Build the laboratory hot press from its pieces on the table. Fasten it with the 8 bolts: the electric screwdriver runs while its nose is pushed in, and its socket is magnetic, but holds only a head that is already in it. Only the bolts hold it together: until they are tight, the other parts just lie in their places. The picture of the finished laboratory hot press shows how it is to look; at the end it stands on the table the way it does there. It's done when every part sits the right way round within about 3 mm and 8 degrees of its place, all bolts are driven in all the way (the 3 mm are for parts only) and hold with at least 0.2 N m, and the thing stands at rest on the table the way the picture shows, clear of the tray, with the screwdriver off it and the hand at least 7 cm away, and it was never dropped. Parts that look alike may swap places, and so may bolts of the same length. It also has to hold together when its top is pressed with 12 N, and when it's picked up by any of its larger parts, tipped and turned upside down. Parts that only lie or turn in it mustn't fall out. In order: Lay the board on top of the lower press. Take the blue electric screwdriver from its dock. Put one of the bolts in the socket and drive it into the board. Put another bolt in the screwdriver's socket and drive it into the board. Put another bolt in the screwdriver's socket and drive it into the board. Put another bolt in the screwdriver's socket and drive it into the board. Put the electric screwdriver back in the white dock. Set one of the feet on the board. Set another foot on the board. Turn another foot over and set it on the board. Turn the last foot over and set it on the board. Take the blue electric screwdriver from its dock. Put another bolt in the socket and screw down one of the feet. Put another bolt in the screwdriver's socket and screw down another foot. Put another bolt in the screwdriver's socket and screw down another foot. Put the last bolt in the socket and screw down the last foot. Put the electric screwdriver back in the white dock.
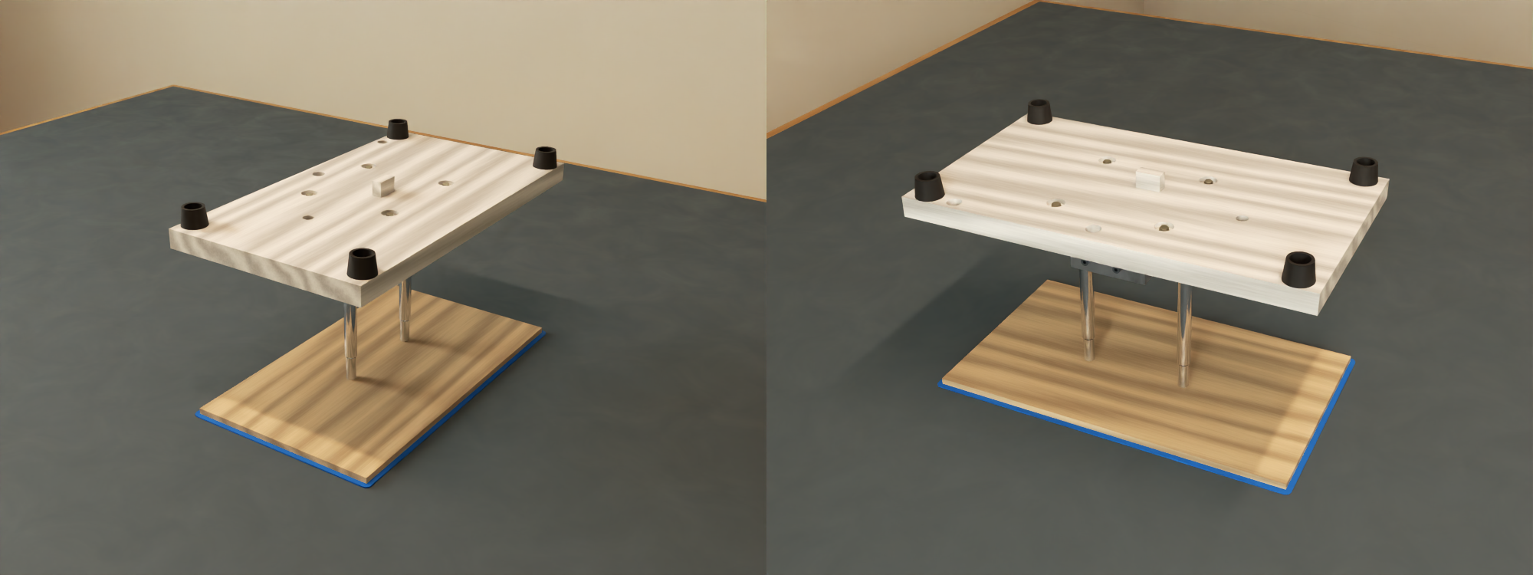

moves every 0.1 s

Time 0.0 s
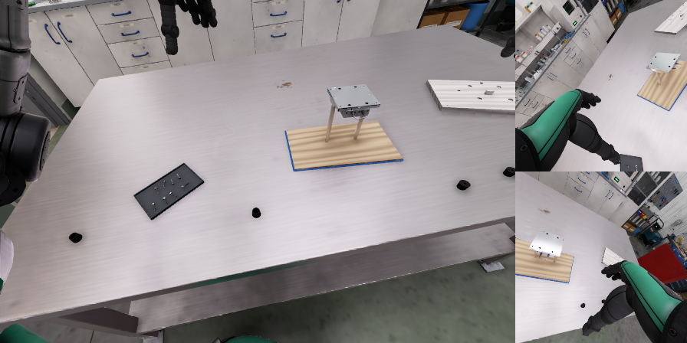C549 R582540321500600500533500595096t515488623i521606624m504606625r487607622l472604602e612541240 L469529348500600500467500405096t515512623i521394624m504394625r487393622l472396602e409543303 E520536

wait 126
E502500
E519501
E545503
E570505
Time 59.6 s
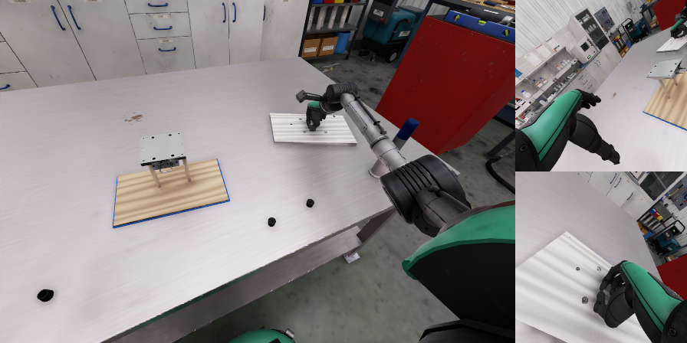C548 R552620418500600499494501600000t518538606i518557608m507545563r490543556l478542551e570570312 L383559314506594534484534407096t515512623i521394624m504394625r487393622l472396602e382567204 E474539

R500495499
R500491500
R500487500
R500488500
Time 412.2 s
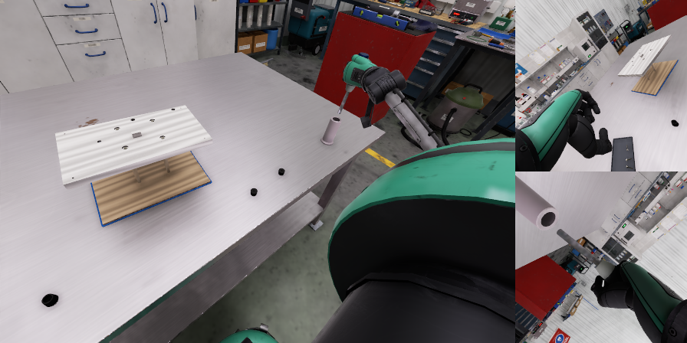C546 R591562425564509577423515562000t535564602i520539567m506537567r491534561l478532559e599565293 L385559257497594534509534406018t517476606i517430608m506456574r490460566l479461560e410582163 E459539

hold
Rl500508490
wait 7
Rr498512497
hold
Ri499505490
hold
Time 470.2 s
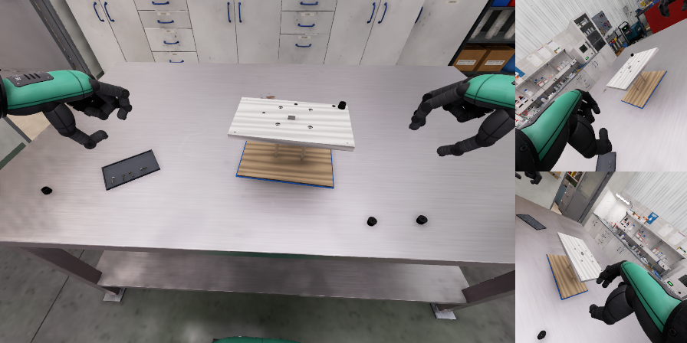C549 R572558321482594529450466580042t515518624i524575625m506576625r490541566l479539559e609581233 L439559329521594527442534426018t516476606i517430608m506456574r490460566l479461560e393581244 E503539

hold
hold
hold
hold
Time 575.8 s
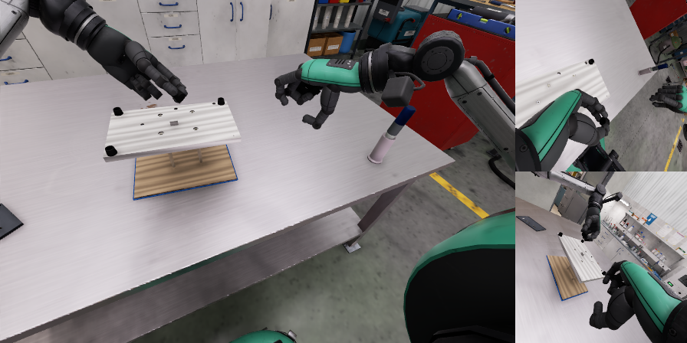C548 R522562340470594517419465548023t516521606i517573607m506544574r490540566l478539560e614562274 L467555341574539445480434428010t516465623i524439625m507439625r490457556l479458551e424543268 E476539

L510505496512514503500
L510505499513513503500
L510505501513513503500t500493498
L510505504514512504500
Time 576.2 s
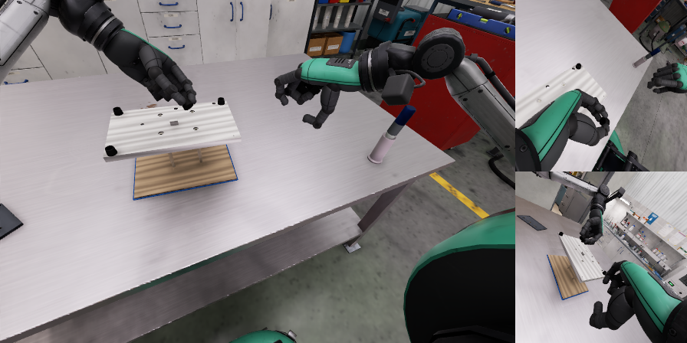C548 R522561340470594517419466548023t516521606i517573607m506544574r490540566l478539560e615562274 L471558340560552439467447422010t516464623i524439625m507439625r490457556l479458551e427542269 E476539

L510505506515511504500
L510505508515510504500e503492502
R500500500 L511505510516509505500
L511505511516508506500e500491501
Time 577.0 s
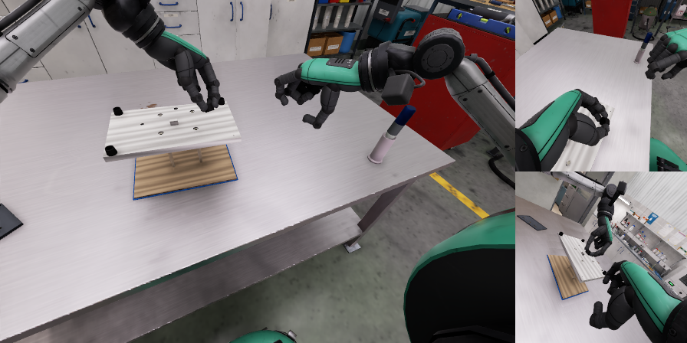C548 R522562340470594517419466548023t516521606i517573607m506544574r490540566l478539560e615562274 L480564348532585459453476415010t516464623i524439625m507439625r490457556l479458551e429539270 E476539

L516509504516504510500
L518510502515503511500
L520512501515503511500
L520513500514504511500e496502498
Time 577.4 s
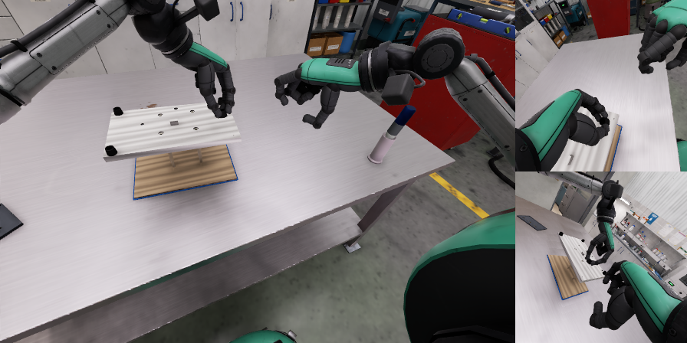C548 R522562340470594517419466548023t516521606i517573607m506544574r490540566l478539560e615562274 L487569351516596478451488413010t516464623i524439625m507439625r490457556l479458551e427542269 E476539

L517513499514505511500
L513512498513506510500
L508510498511507506500
L504508499508507503500
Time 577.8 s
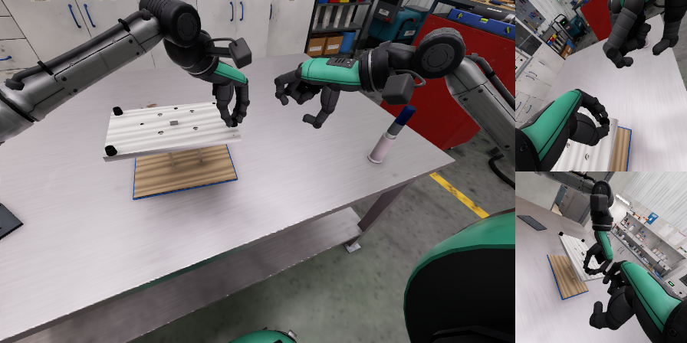C548 R522561340470594517419466548023t516521606i517573607m506544574r490540566l478539560e614562274 L492574351501600496445497417010t516464623i524439625m507439625r490457556l479458551e426543268 E476539

L502509499505504502500
L501511499
L500507500
hold
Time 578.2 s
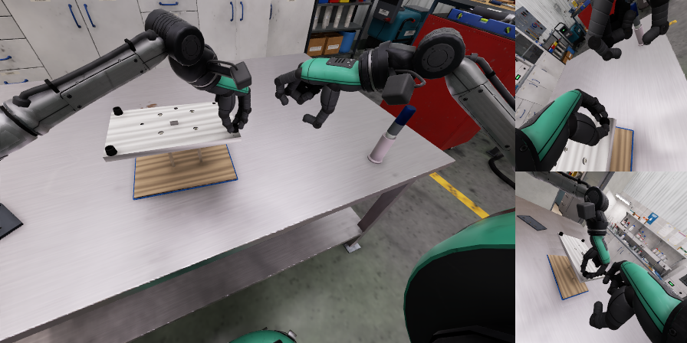C548 R522561340470594517419466548023t516521606i517573607m506544574r490540566l478539560e615562274 L493578351499600500442500419010t516464623i524439625m507439625r490457556l479458551e425546268 E476539

Lt501493498
hold
hold
hold
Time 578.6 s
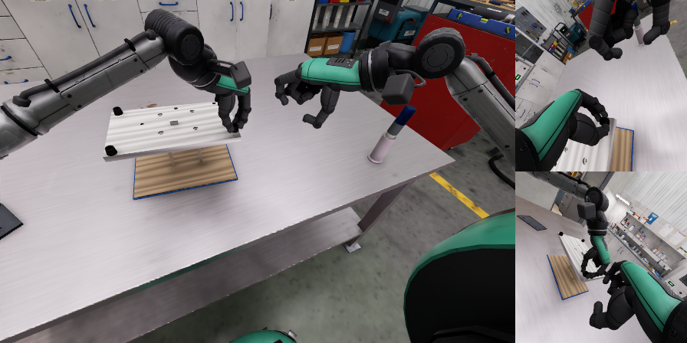C548 R522561340470594517419466548023t516521606i517573607m506544574r490540566l478539560e615562274 L493578351500600500442500419010t516464623i524439625m507439625r490457556l479458551e425546268 E476539

hold
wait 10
Li500503500
hold
hold
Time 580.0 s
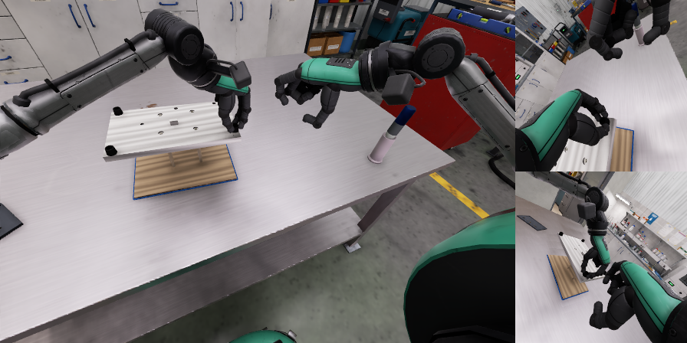C548 R522561340470594517419466548023t516521606i517573607m506544574r490540566l478539560e615562274 L493578351500600500442500419010t516464623i524439626m507439625r490457556l479458551e425546268 E476539

Li499503499
hold
hold
hold
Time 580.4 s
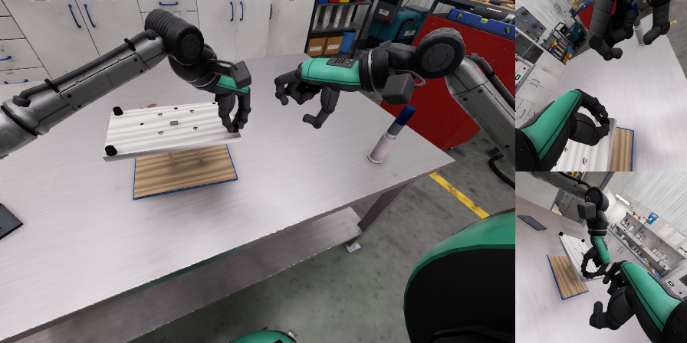C548 R522561340470594517419466548023t516521606i517573607m506544574r490540566l478539560e615562274 L493578351500600500442500419010t516464623i524439626m507439625r490457556l479458551e425546268 E476539

Lt500494498
hold
L500500499
L499502499
L499503499
L499503499
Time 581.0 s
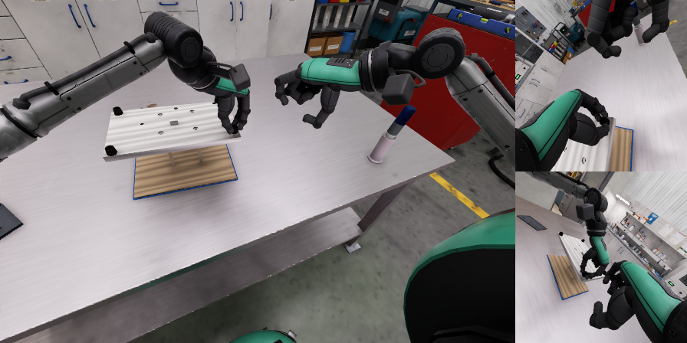C548 R522561340470594517419466548023t516521606i517573607m506544574r490540566l478539560e615562274 L492579351500600500442500419010t516464623i524439626m507439625r490457556l479458551e424546268 E476539

L499503498m499503499
L500504499
L500504499
L500503500t500493498m500504499
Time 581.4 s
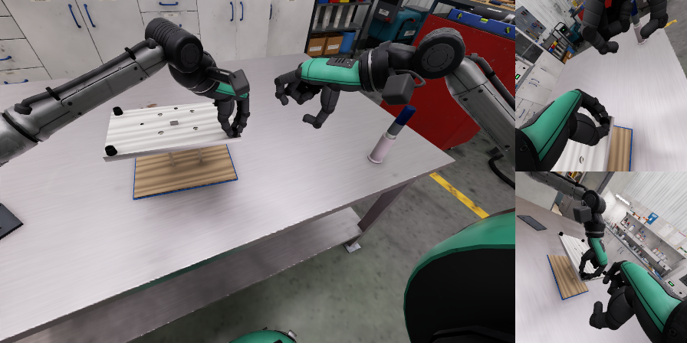C548 R522561340470594517419466548023t516521606i517573607m506544574r490540566l478539560e615562274 L492581350500600500442500419010t516464623i524439626m506439625r490457556l479458551e424547267 E476539

L500502500
L500502500i500504499
hold
L500502499t500494498
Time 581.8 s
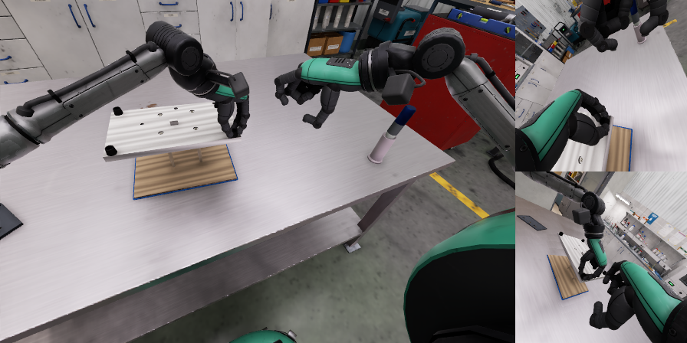C548 R522561340470594517419466548023t516521606i517573607m506544574r490540566l478539560e615562274 L492581350500600500442500419010t516464623i525439626m506439625r490457556l479458551e424547267 E476539

L500502499
L500502500i499503499
L500499500
Lt500493498
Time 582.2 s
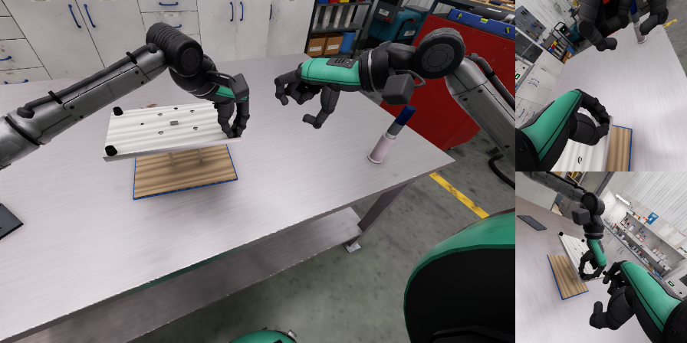C548 R522561340470594517419466548023t516521606i517573607m506544574r490540566l478539560e615562274 L492582350500600500442500419007t516462623i524440625m506439625r490457556l479458551e424548267 E476539

Li499503499
hold
Lm500504499
hold
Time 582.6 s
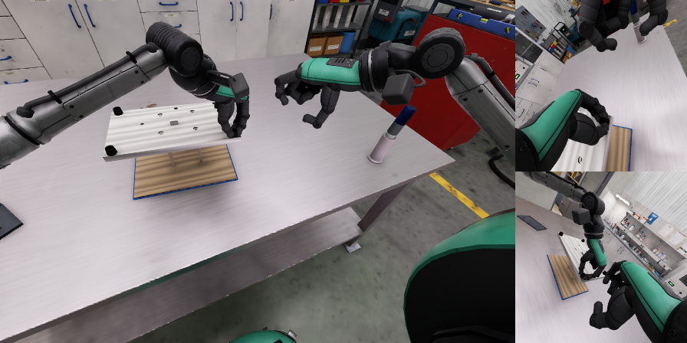C548 R522561340470594517419466548023t516521606i517573607m506544574r490540566l478539560e615562274 L492581350500600500442500419007t515462623i524440625m506439626r490457556l479458551e424548267 E476539

L500500500m500504498
hold
hold
hold
hold
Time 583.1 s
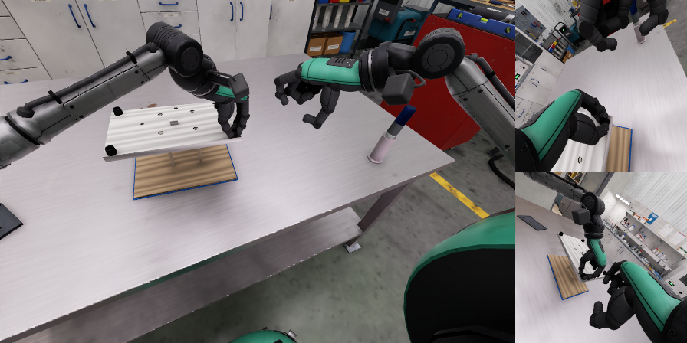C548 R522561340470594517419466548023t516521606i517573607m506544574r490540566l478539560e615562274 L492582350500600500442500419007t515462623i524441625m506440625r490457556l479458551e424548267 E476539

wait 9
Lm500505498
Lt500495499
hold
hold
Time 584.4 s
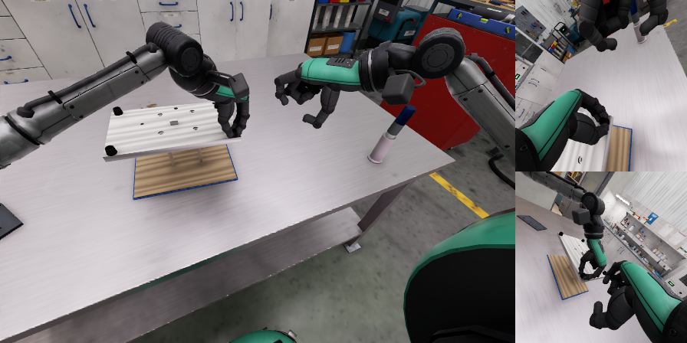C548 R522561340470594517419466548023t516521606i517573607m506544574r490540566l478539560e615562274 L492582350500600500442500419007t515463623i524441625m506440625r490457556l479458551e424548267 E476539

hold
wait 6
Li500502500
hold
hold
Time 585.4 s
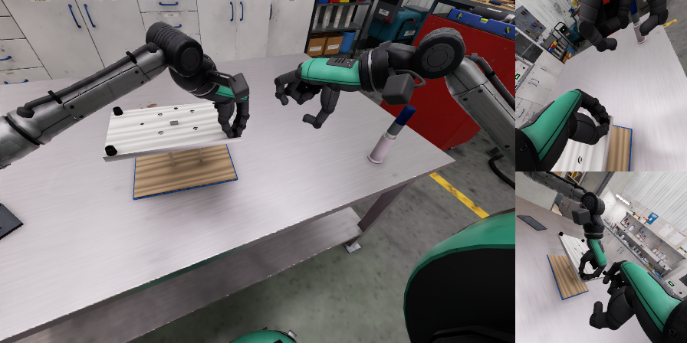C548 R522561340470594517419466548023t516521606i517573607m506544574r490540566l478539560e615562274 L492582350500600500442500419007t515462623i524441626m506440625r490457556l479458551e424548267 E476539

hold
Li499502499
hold
hold
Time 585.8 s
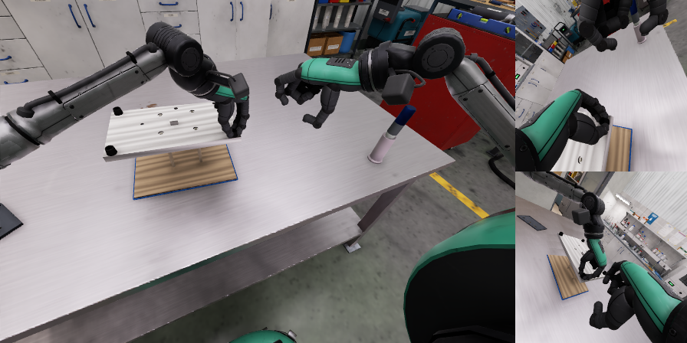C548 R522561340470594517419466548023t516521606i517573607m506544574r490540566l478539560e615562274 L492582350500600500442500419007t515462623i524441625m506440625r490457556l479458551e424548267 E476539

hold
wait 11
Lt499494498
hold
hold
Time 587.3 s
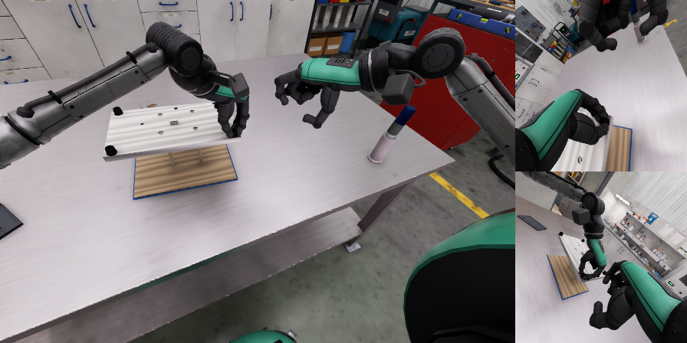C548 R522561340470594517419466548023t516521606i517573607m506544574r490540566l478539560e615562274 L492582350500600500442500419007t515462623i524441625m506439625r490457556l479458551e424548267 E476539

hold
Lt501495498m500506497
hold
hold
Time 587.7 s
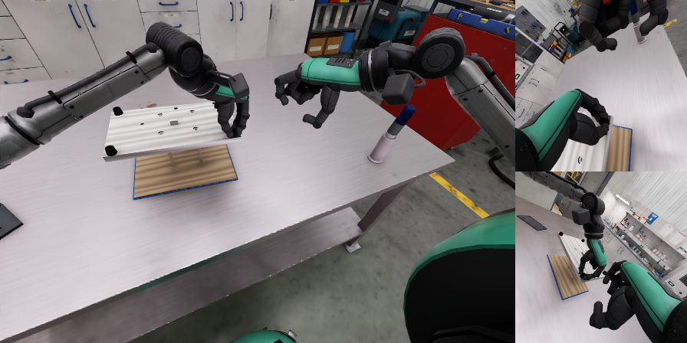C548 R522561340470594517419466548023t516521606i517573607m506544574r490540566l478539560e615562274 L492582350500600500442500419007t515463623i524441625m506440625r490457556l479458551e424548267 E476539

Lt500494498
hold
Lt500495499i500501500m500504498
Lt500498500m500502500
Lt500501500i500499500m500499500
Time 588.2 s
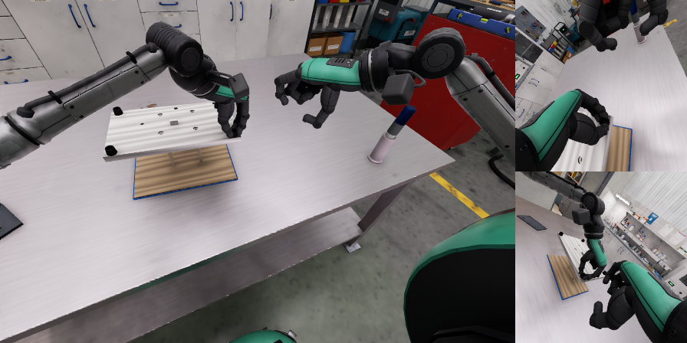C548 R522561340470594517419466548023t516521606i517573607m506544574r490540566l478539560e615562274 L492582350500600500442500419008t515463623i524440626m506439625r490457556l479458551e424548267 E476539

Lt500501500m500499500
Lt500502500i500498500m500498500
L500499500t500502500i500497500m500497500
Lt500505500i500494500m500495500r500500501l500500501
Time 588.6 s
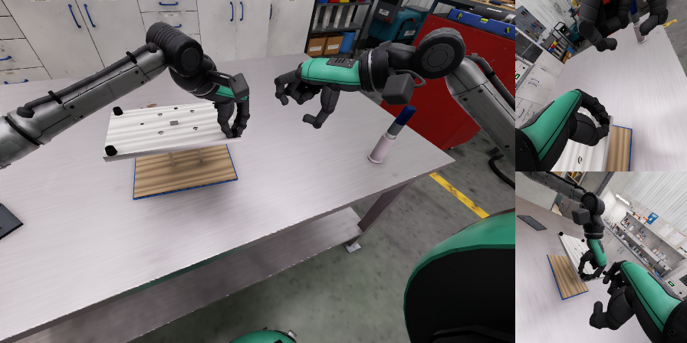C548 R522561340470594517419466548023t516521606i517573607m506544574r490540566l478539560e615562274 L492582350500600500442500419012t515465623i524438625m506437625r490457556l479458551e424548267 E476539

Lt500512501i500489500m500490500r500502504l500502504
Lt500514501i500489500m500489500r500501503l501503504
Lt500511501i500492500r500502506l500501504
Lt500506500l500500503
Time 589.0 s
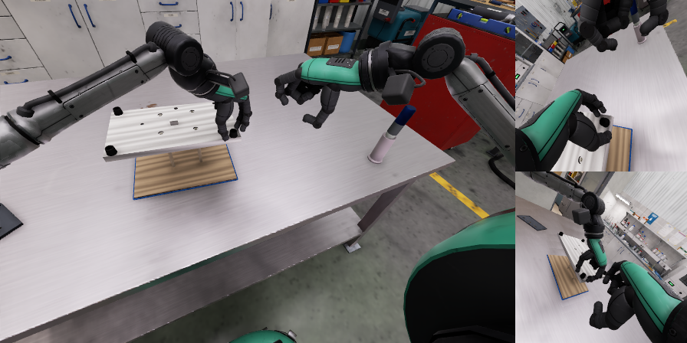C548 R522561340470594517419466548023t516521606i517573607m506544574r490540566l478539560e615562274 L492581350500600500442500419038t515479624i524426625m506426625r490459560l479461555e424548267 E476539

Lr500500504l500500503
Lr500500503l500501503
hold
Lr500500502l500500502
Lr500500501
hold
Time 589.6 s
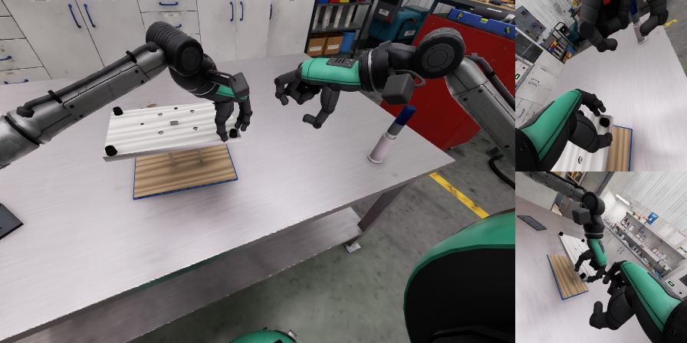C548 R522561340470594517419466548023t516521606i517573607m506544574r490540566l478539560e615562274 L492581350500600500442500419041t515481624i524425625m506425625r490460566l479461560e424548267 E476539

L500499500
L500498500
L500494499
L500491499
L500489500
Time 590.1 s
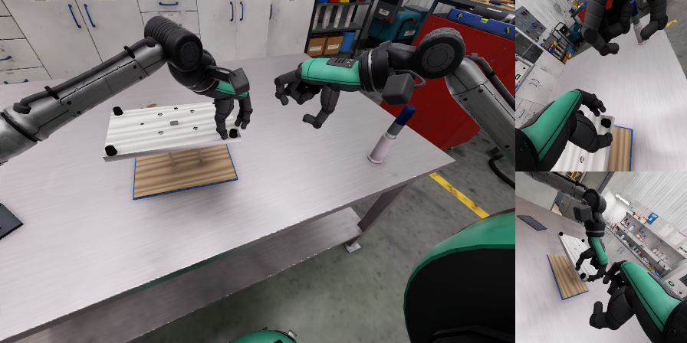C548 R522561340470594517419466548023t516521606i517573607m506544574r490540566l478539560e615562274 L492579350500600500442500419041t515481624i524425625m506425625r490460566l479461560e424547267 E476539

L500487499
L496483495504498502500
L490479491508495505500
L483482486511494508500
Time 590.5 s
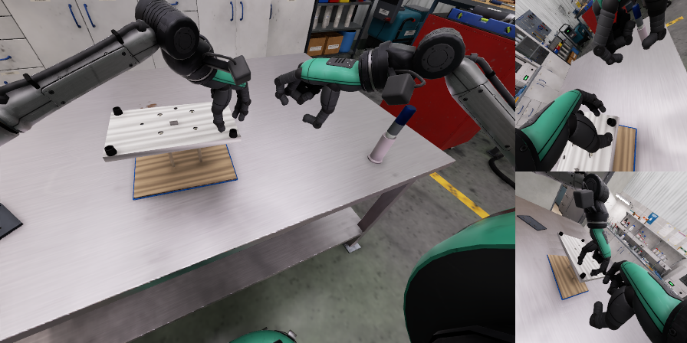C548 R522561343470594517419466548023t516521606i517573607m506544574r490540566l478539560e615561276 L490572351496600506445503417041t515481624i524425625m506425625r490460566l479461560e421543268 E476539

L479489482513494510500
L478494480514494511500t500501500
L478497481514494512500
L478499481514495512500
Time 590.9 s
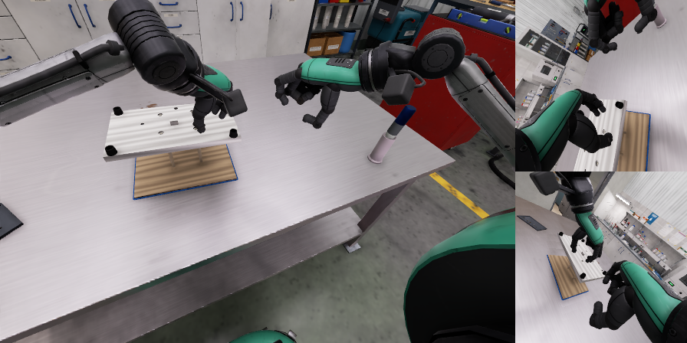C548 R522561340470594517419466548023t516521606i517573607m506544574r490540566l478539560e615562274 L480569342480595525451512414042t515482624i524425625m506425625r490460566l479461560e410542260 E476539

L478500481514495512500e480495486
L478499482514495512500
L477499482514495512500
L476499482514496512500
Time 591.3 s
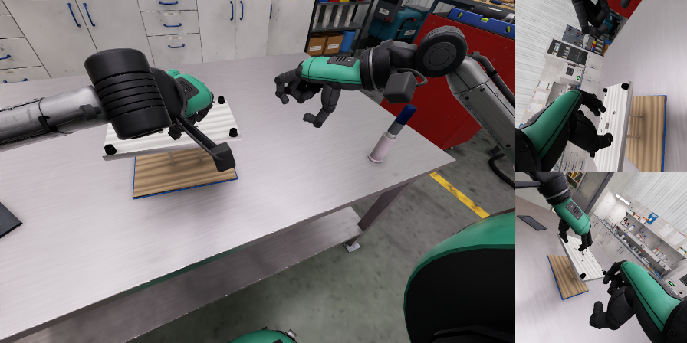C548 R522560342470594517419466548023t516521606i517573607m506544574r490540566l478539560e615561276 L470567337462582542454523414042t515482624i524425625m506425625r490460566l479461560e402540256 E476539

L474500481514496512500
L470499480514496511500
L466499478514497509500e477502471
L462500479512498506500
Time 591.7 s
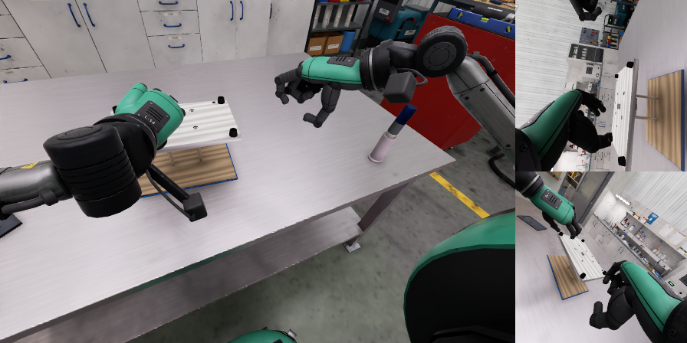C548 R522560342470594517419466548023t516521606i517573607m506544574r490540566l478539560e615561276 L457566328448565556454534418042t515482624i524425625m506425625r490460566l479461560e393542246 E476539

L459500481509498502500
L456498484504499496500e474497447
L453497485500500490500
L452494486497501486500
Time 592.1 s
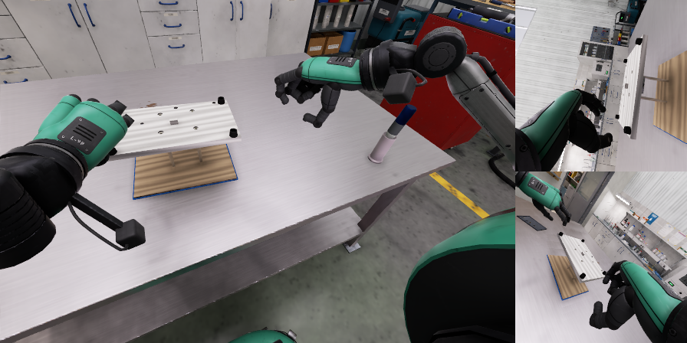C548 R522560343470594517419466548023t516521606i517573607m506544574r490540566l478539560e615561276 L439565321450563560457543420042t515482624i524425625m506425625r490460566l479461560e382541223 E476539

L452494485494501484500
L456492481492501483500
L462492475491502483500
L468492471491502483500
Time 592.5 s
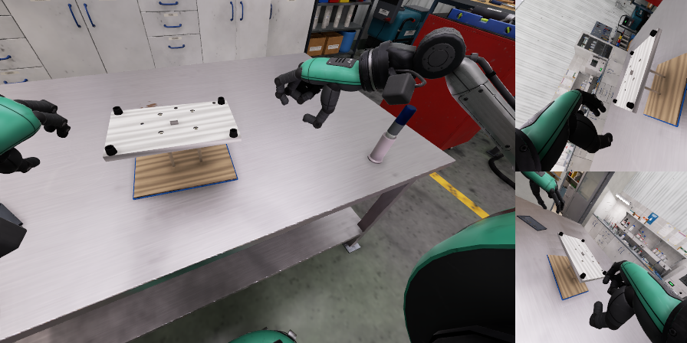C548 R522561343470594517419466548023t516521606i517573607m506544574r490540566l478539560e615561276 L421563313469579553466543416042t515482624i524425625m506425625r490460566l479461560e379536196 E476539

L471492469491501483500
L473495469491501482500
L475496469490501483500
L475497471490500484500
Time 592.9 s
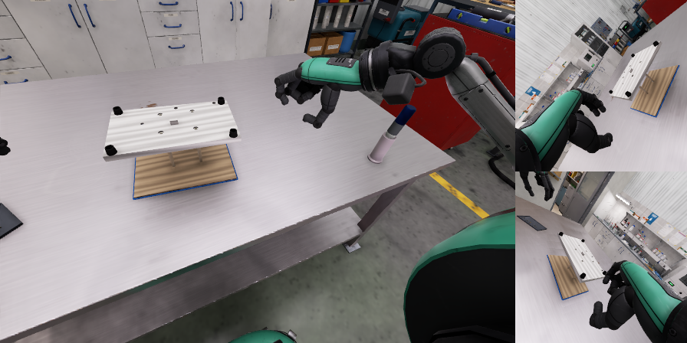C548 R522561340470594517419466548023t516521606i517573607m506544574r490540566l478539560e615562274 L410562297491590543475540412042t515482624i524425625m506425625r490460566l479461560e383534174 E476539

L476498473491500486500
L479499477494501489500
L485500482496501493500e508503484
L491500489498500496500
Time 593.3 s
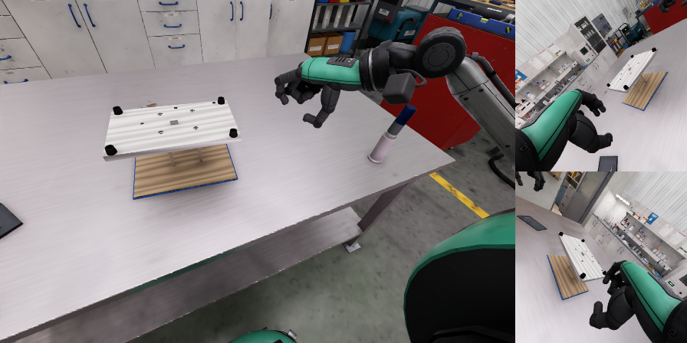C548 R522561340470594517419466548023t516521606i517573607m506544574r490540566l478539560e615562274 L402561287506593535481536409042t515482624i524425625m506425625r490460566l479461560e388533164 E476539

hold
hold
hold
hold
hold
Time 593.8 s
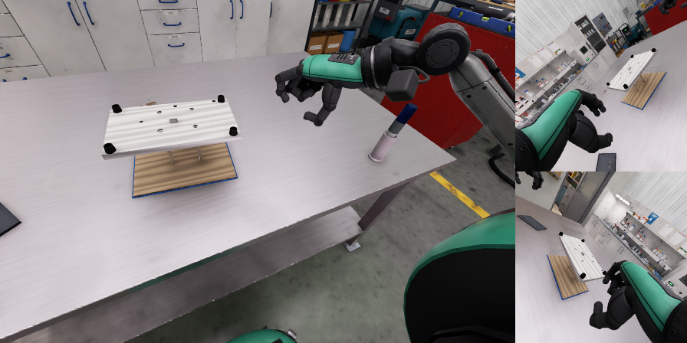C548 R522560342470594517419466548023t516521606i517573607m506544574r490540566l478539560e615561276 L401560288507594535482535408042t515482624i524425625m506425625r490460566l479461560e388532165 E476539

hold
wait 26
Le499504501
Le499508502
Re500498498 Le499510502
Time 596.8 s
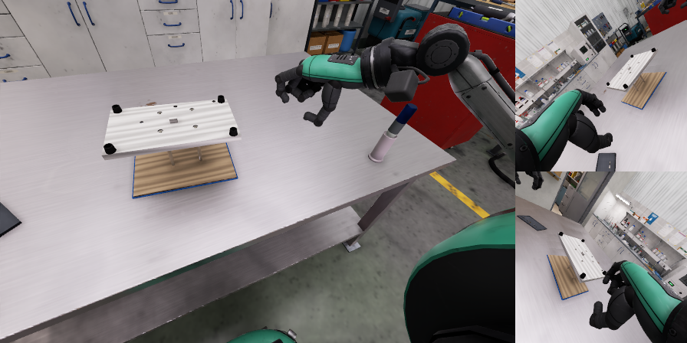C548 R522560342470594517419466548023t516521606i517573607m506544574r490540566l478539560e615561276 L401560288507594535481535408042t515482624i524425625m506425625r490460566l479461560e388534166 E476539

hold
Le499508502
Re500501500 L500503499499500500500e499513503
Le500514503
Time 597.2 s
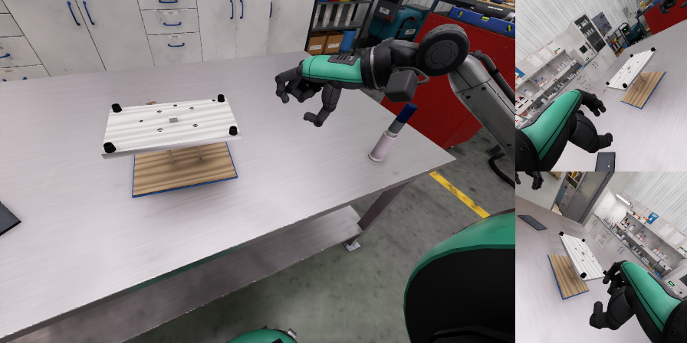C548 R522560342470594517419466548023t516521606i517573607m506544574r490540566l478539560e615561276 L401560288507594534482534408042t515482624i524425625m506425625r490460566l479461560e388539167 E476539

Le500508502
Le500511502
Le500513503
Le500513503
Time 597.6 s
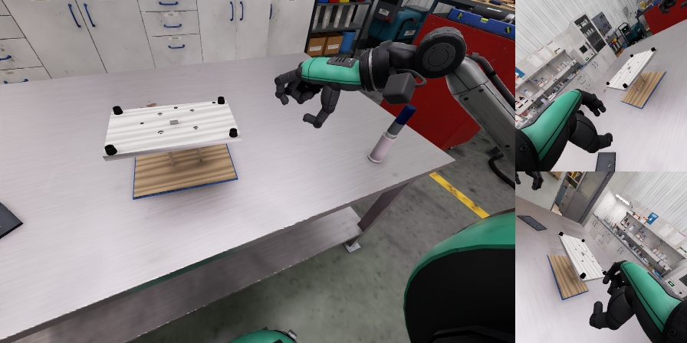C548 R522561340470594517419466548023t516521606i517573607m506544574r490540566l478539560e614562274 L401561286507594534482535408042t515482624i524425625m506425625r490460566l479461560e388544166 E476539

L500499500e501514504
Le501515504
Le501515505
Le502519506
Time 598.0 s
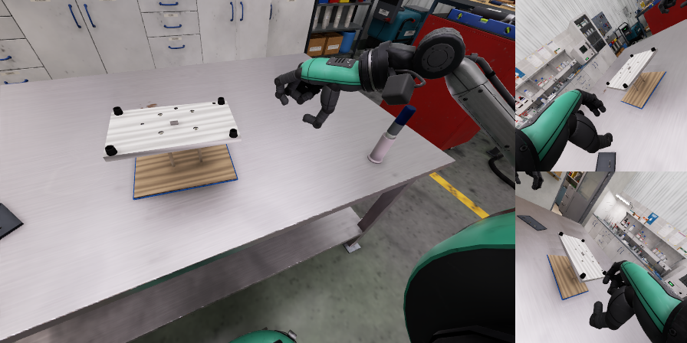C548 R522562340470594517419466548023t516521606i517573607m506544574r490540566l478539560e614562274 L401562285507594534482535408042t515482624i524425625m506425625r490460566l479461560e388551168 E476539

Le502514506
hold
hold
hold
